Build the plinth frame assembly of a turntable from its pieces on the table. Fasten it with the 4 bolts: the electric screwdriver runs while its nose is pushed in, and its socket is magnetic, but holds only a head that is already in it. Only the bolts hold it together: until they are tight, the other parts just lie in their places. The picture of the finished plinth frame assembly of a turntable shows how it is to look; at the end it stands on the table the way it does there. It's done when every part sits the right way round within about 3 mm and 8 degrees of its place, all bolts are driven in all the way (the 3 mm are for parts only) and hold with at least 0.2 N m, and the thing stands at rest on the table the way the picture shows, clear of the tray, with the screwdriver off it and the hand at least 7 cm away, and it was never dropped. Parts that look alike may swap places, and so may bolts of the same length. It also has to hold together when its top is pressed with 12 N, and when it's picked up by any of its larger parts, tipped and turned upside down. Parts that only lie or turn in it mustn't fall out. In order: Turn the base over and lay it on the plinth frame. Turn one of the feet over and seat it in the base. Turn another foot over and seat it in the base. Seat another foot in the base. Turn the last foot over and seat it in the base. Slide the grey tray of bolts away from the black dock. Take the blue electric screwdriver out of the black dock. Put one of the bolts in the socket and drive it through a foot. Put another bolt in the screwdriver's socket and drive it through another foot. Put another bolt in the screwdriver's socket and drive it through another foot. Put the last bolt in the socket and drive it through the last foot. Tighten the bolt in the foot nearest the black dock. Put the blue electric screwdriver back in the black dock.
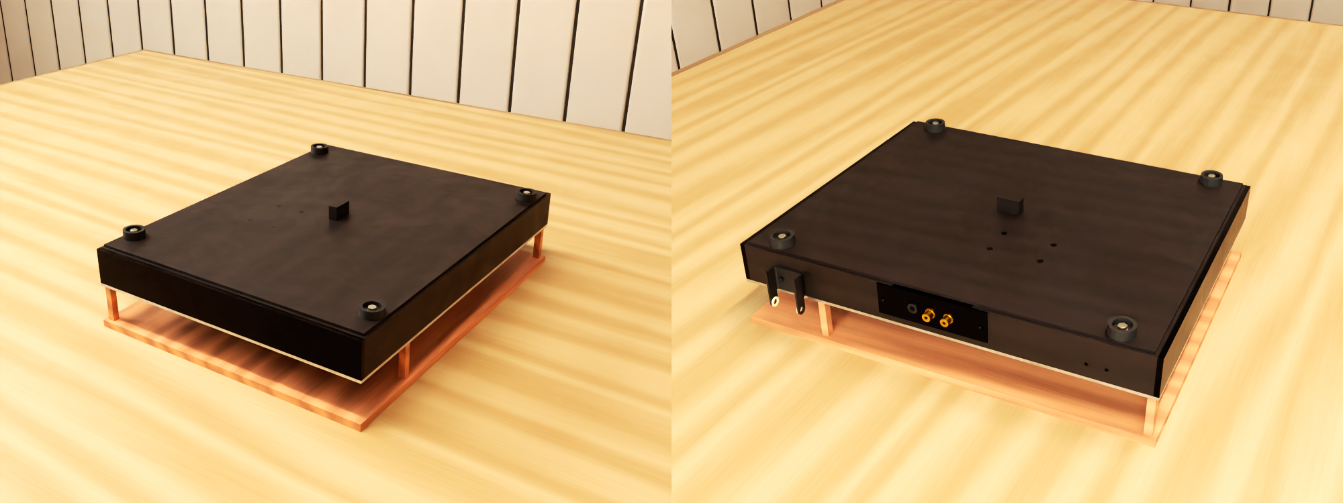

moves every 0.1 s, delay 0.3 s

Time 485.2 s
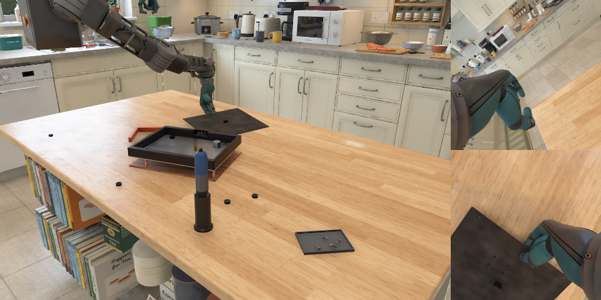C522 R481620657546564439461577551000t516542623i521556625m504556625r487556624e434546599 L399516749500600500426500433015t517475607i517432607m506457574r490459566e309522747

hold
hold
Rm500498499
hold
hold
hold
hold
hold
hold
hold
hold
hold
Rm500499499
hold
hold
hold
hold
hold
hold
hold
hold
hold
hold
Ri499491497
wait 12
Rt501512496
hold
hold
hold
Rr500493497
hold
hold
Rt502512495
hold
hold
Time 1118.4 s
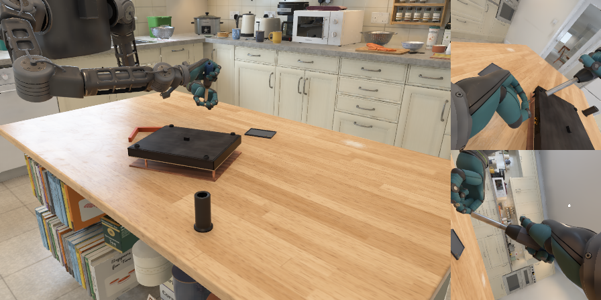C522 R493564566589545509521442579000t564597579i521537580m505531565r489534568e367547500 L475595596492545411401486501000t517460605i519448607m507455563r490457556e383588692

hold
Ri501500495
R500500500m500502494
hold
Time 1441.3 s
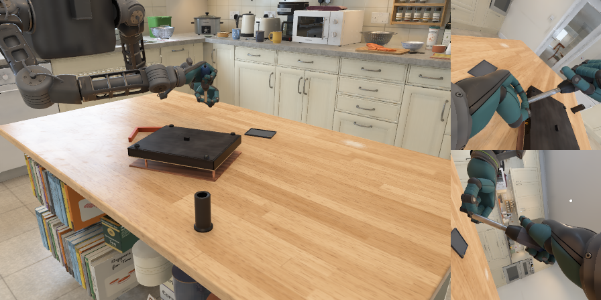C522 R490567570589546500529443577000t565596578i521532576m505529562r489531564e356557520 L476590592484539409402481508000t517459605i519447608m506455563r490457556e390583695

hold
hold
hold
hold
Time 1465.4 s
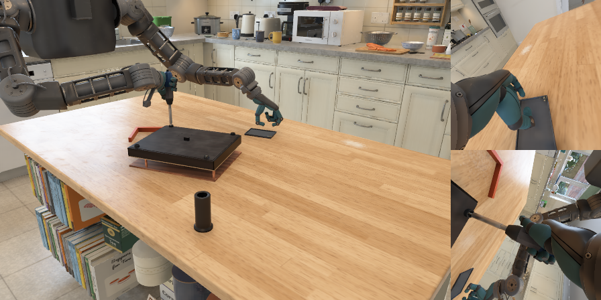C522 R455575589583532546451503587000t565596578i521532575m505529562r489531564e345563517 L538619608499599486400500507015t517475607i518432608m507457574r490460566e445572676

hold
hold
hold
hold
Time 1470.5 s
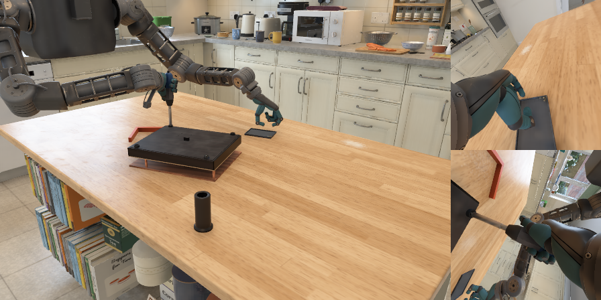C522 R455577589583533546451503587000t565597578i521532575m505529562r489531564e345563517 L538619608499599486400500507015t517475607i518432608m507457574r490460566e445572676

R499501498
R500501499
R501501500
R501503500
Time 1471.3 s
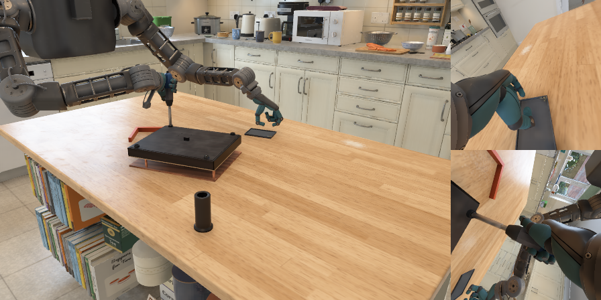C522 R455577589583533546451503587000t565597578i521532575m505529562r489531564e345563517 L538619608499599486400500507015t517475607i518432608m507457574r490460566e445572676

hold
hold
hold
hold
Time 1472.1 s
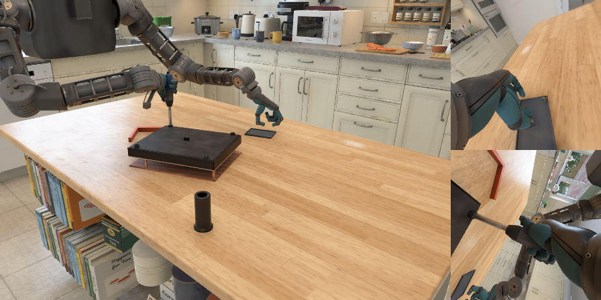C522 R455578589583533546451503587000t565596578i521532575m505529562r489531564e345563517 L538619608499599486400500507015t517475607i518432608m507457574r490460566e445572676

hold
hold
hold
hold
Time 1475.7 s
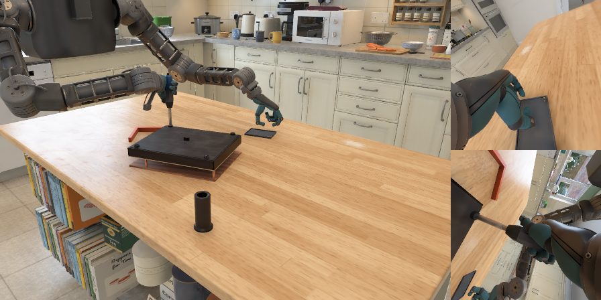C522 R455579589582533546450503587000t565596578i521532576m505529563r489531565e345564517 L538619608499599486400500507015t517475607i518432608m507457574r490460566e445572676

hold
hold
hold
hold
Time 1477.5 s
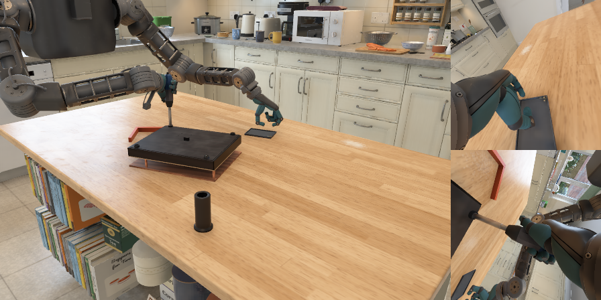C522 R455578589583533546451503587000t565596578i521532575m505529562r489531564e345563517 L538619608499599486400500507015t517475607i518432608m507457574r490460566e445572676

R501485499
R501489499
R501494500
hold
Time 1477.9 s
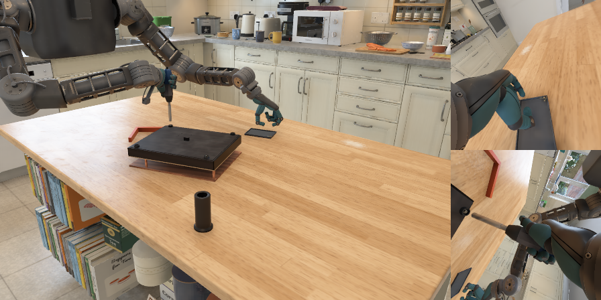C522 R455572589583532546451503587000t565596578i521532575m505529562r489531564e345562516 L538619608499599486400500507015t517475607i518432608m507457574r490460566e445572676

hold
hold
hold
hold
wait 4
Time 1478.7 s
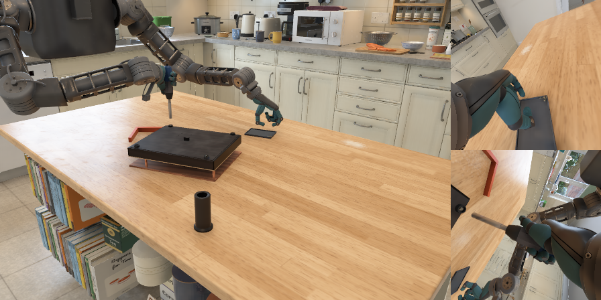C522 R455570589583532546451503587000t565596578i521532575m505529562r489531564e346561515 L538619608499599486400500507015t517475607i518432608m507457574r490460566e445572676

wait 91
L499500498501500500500
L498501496502501501500
L495502491504502502500
L493502487505504503500
L491502484507505503500
L489503485508505504500
L491503487506504503500
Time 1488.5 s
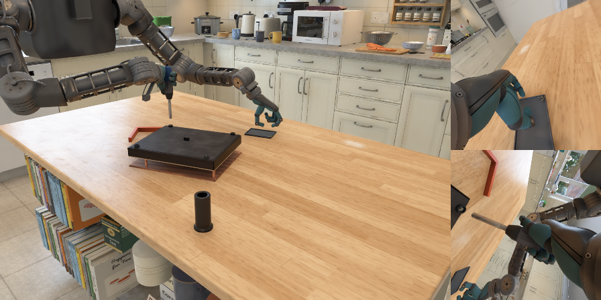C522 R455570589583532546451503587000t565596578i521532575m505529562r489531564e346561515 L537620606497599489400498509015t517475607i518432608m507457574r490460566e446572675

L494502491504503502500
L497501495503501501500
hold
hold
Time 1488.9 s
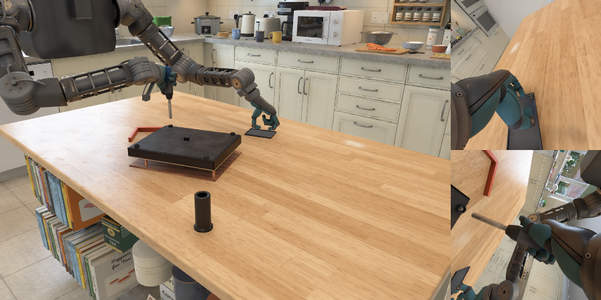C522 R455570589583532546451503587000t565596578i521532575m505529562r489531564e346561515 L533621601492600499401492515015t517475607i518432608m507457574r490460566e448571669

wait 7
L500501499
L500503499
L500505499
L500505500
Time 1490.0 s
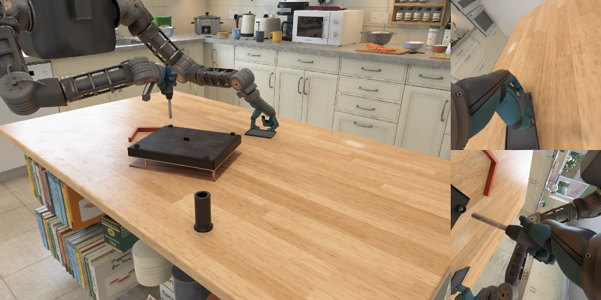C522 R455570589583532546451503587000t565596578i521532575m505529562r489531564e346561515 L532621600491600502402491515015t517475607i518432608m507457574r490460566e448571668

L500504500
L500504500
L500504500
L500503500
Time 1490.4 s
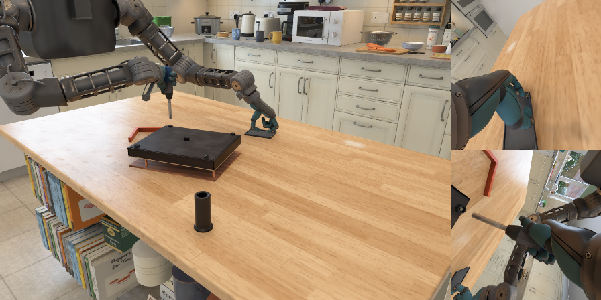C522 R455570589583532546451503587000t565596578i521532575m505529562r489531564e346561515 L532623599491600502402491515015t517475607i518432608m507457574r490460566e448571667

L500503500
hold
L500503499
hold
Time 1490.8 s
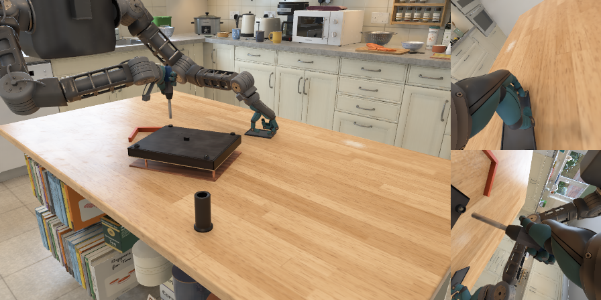C522 R455570589583532546451503587000t565596578i521532575m505529562r489531564e346561515 L532624599491600502402491515015t517475607i518432608m507457574r490460566e448571667

L500503499
L500502500
L500500500i499500500
hold
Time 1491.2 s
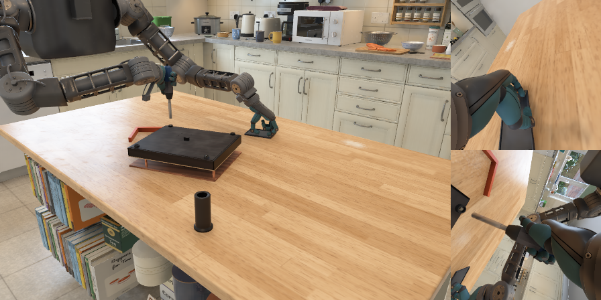C522 R455570589583532546451503587000t565596578i521532575m505529562r489531564e346561515 L532626599491600502402491515015t517475607i518432608m507457574r490460566e447572667

Li499499501
hold
hold
hold
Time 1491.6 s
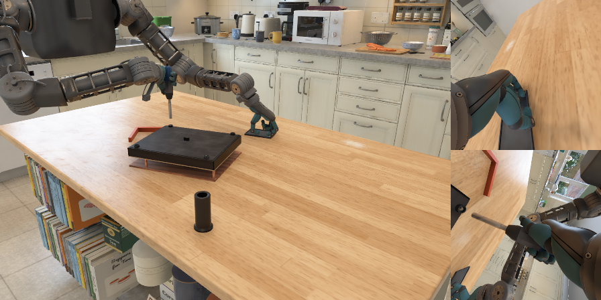C522 R455570589583532546451503587000t565596578i521532575m505529562r489531564e346561515 L532626599491600502402491515015t517475607i517432607m507457574r490460566e447572667

hold
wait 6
L499501501
hold
L498501502
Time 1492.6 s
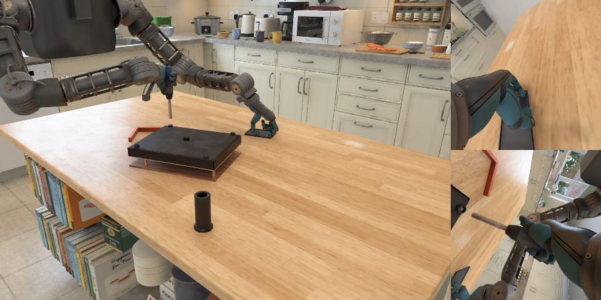C522 R455570589583532546451503587000t565596578i521532575m505529562r489531564e346561515 L532626599491600502402491515015t517475607i517432608m507457574r490460566e447572667

L498501502
L497501503
L497501504
L497501504
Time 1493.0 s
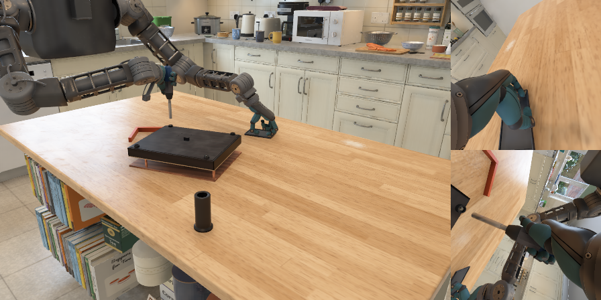C522 R455570589583532546451503587000t565596578i521532575m505529562r489531564e346561515 L532626600492600501402491515015t517475607i517431608m507457574r490460566e447572667

L498500503
L498500503
hold
L499501502
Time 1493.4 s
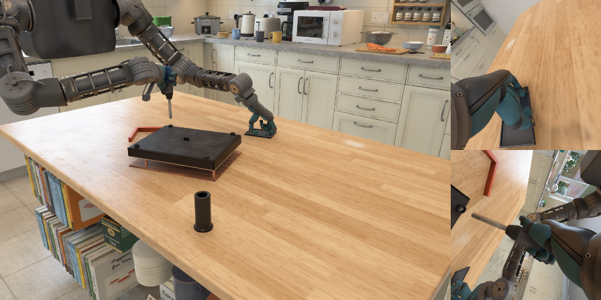C522 R455570589583532546451503587000t565596578i521532575m505529562r489531564e346561515 L530626601491600502402491515015t517475607i517431608m507457574r490460566e446572669

hold
hold
hold
Le492507492
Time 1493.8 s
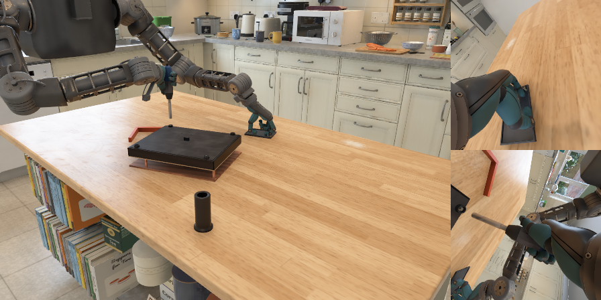C522 R455570589583532546451503587000t565596578i521532575m505529562r489531564e346561515 L530626602491600502402491515015t517475607i517431608m507457574r490460566e446572670

hold
hold
hold
L501499500
hold
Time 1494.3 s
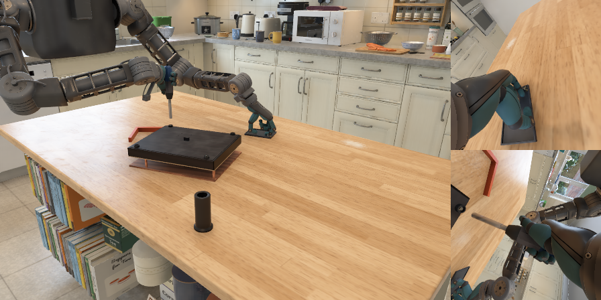C522 R455570589583532546451503587000t565596578i521532575m505529562r489531564e346561515 L530626602491600501402491515015t517475607i517431608m507457574r490460566e444574668

L500497499
L500495500t500499500i500501500
L501494501499498500500
L501494502499495499500t500498500i500503500
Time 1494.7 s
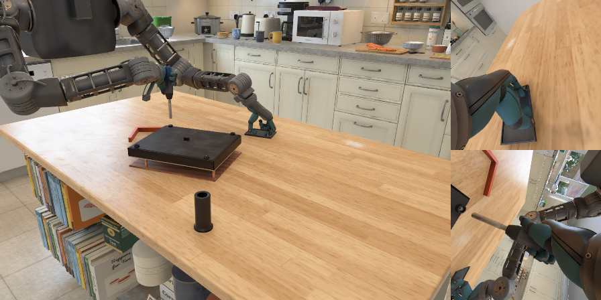C522 R455570589583532546451503587000t565596578i521532575m505529562r489531564e346561515 L530626602491600502402491515015t517475607i517431608m507457574r490460566e444574668

L501494503498490498500t500498499i501502499
L501495505497485497500t500495499i501505498m500500498r500499498
L502495506496483497500t500492497i501508496m500500497r500500497
L502495506496482497500t501490496i502510496m500500497r500500497
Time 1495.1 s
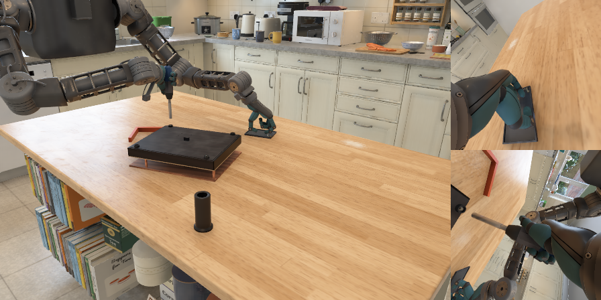C522 R455570589583532546451503587000t565596578i521532575m505529562r489531564e346561515 L530624602492600500401492512014t517474607i517432608m507457574r490460566e444574669

L502495506496482497500t501490497i501508497m500500497r500500497
L501496506497481497500t501492497i501506498m500500497r500500497
L501497506497482497500t500496499i500503500m500500497r500500497
L501497505497483497500t500498500i500502501m500500497r500500497
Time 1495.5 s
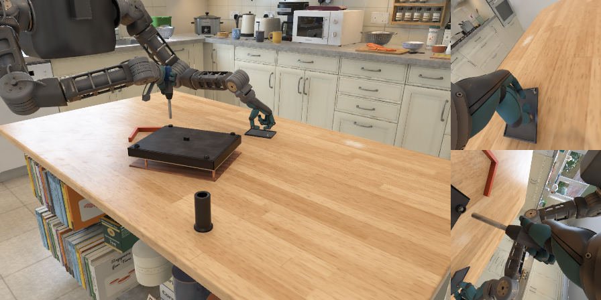C522 R455570589583532546451503587000t565596578i521532575m505529562r489531564e346561515 L531622604496600494401496490001t518466604i519441604m507457571r490460563e441576667

L501497505497486497500t499507504i499495505m499500500r500500499
L501497504498490498500t499507504m499500506r500501506
L501499502499495499500r500501506
L500500500500498500500m500500505r500500505
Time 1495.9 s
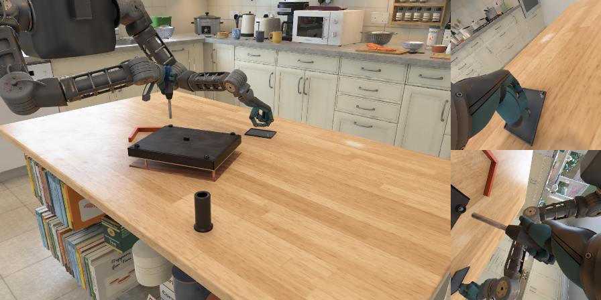C522 R455570589583532546451503587000t565596578i521532575m505529562r489531564e346561515 L532620606503599489406499466000t518459602i519446604m507456567r490460559e438578664

Lr500499502
hold
hold
hold
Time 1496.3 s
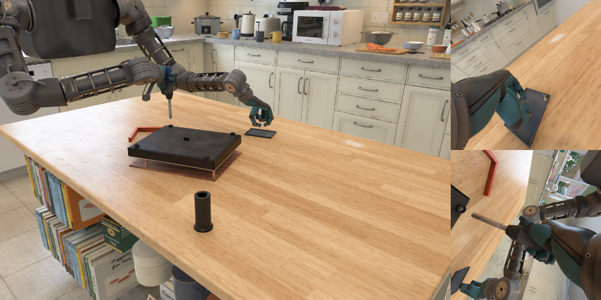C522 R455570589583532546451503587000t565596578i521532575m505529562r489531564e346561515 L532620607506599487410500457001t517465606i518441608m506457573r490460565e437579663

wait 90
L501499499501502499500
L502498499502504499500
L503497497504507500500
L503497496506510500500
L503496495508514499500
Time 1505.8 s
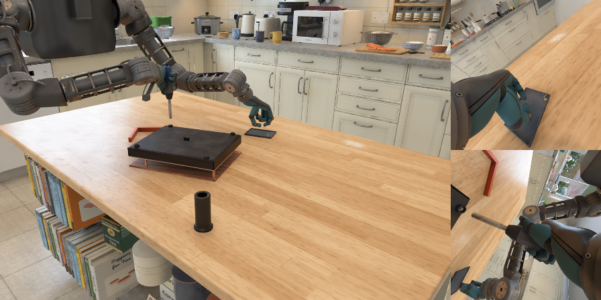C522 R455570589583532546451503587000t565596578i521532575m505529562r489531564e346561515 L532620607506599487410500457002t517466606i518441608m506457574r490460566e437579663

L503497495509517499500
L503498495509518499500
L504500495509517499500t500501500i499499500
L504500494509517499500
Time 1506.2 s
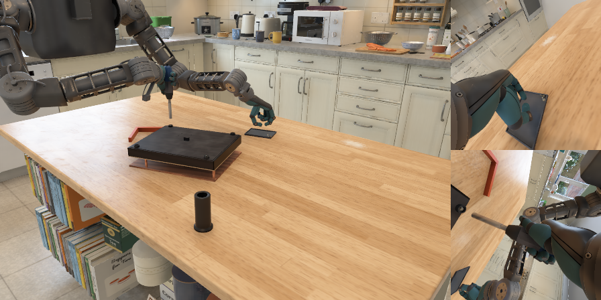C522 R455570589583532546451503587000t565596578i521532575m505529562r489531564e346561515 L533618606506600495405504470002t517466606i518441608m506457574r490460566e440577664

L504500494510517499500i500499500
L504500494510518499500
L504500494509518499500
L503500494509517499500
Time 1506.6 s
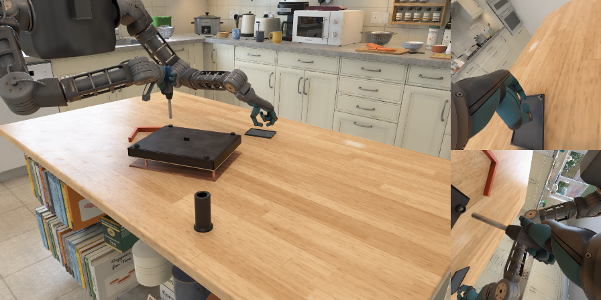C522 R455570589583532546451503587000t565596578i521532575m505529562r489531564e346561515 L534618604507600507400507495003t517466606i518440608m506457574r490460566e443575666

L503501494509517499500e509492506
L503502494509517499500
L504503495509517499500
L504504495508516499500
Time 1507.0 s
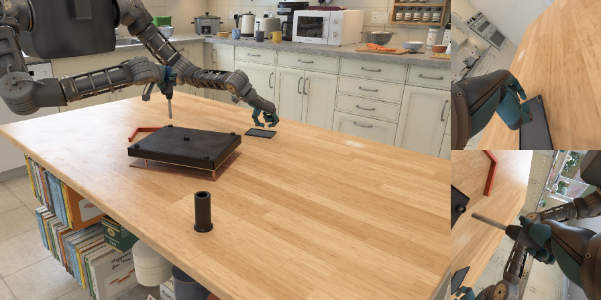C522 R455570589583532546451503587000t565596578i521532575m505529562r489531564e346561515 L536618602512598518403508521003t517467606i518439608m506457574r490460566e446573668

L503506496507514499500
L502505497505510499500
L501504498504506500500
L501501499502503500500
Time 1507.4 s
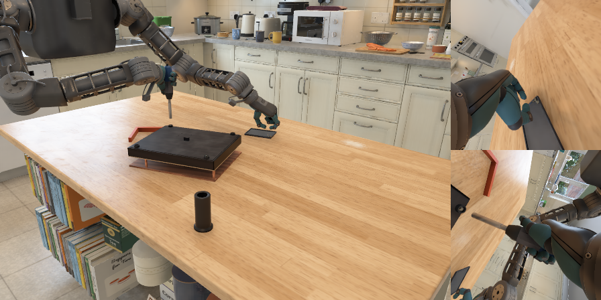C522 R455570589583532546451503587000t565596578i521532575m505529562r489531564e346561515 L538619600518594527411505544003t517467606i518439608m506457574r490460566e449570669

hold
L500500500
hold
hold
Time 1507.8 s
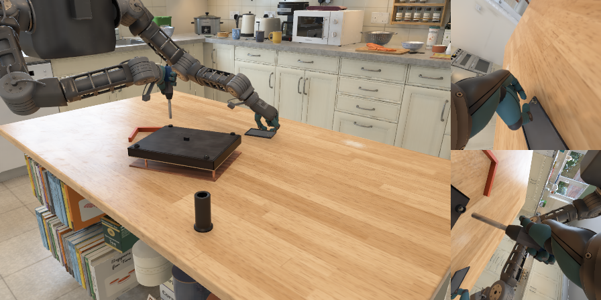C522 R455570589583532546451503587000t565596578i521532575m505529562r489531564e346561515 L538621600522593531416502554003t517467606i518439608m506457574r490460566e450569669

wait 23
L500501500
L500502500
L500505499
L500507499
L500508498
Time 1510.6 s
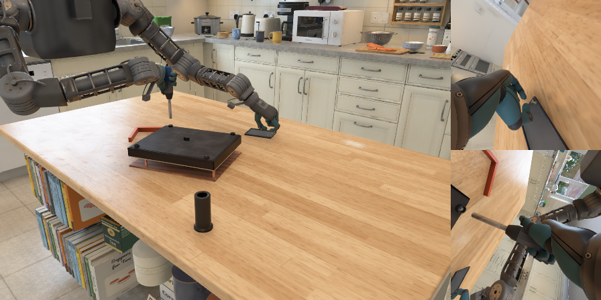C522 R455570589583532546451503587000t565596578i521532575m505529562r489531564e346561515 L538621600522593530416502554003t517467606i518439608m506457574r490460566e450569669

L500508499
L501507499
L501505499
L501503499
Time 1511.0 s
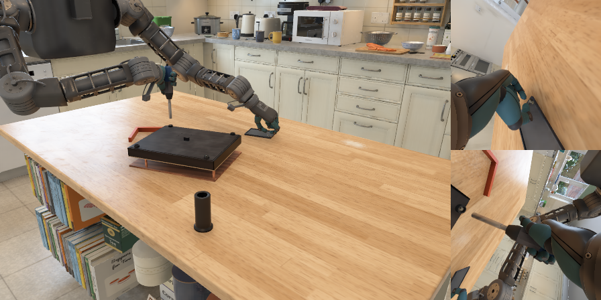C522 R455570589583532546451503587000t565596578i521532575m505529562r489531564e346561515 L538623599522593530416502554003t517467606i518439608m506457574r490460566e450569668

hold
L500501501
hold
hold
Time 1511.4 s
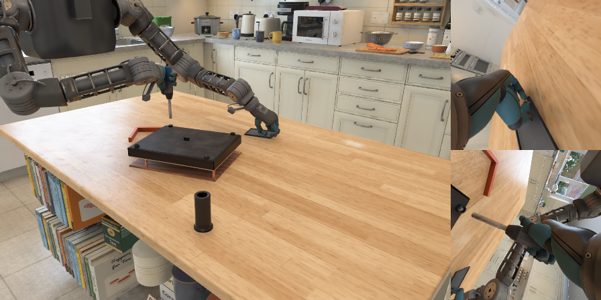C522 R455570589583532546451503587000t565596578i521532575m505529562r489531564e346561515 L539626599522593530416502554003t517467606i518439608m506457574r490460566e450570667

hold
hold
hold
hold
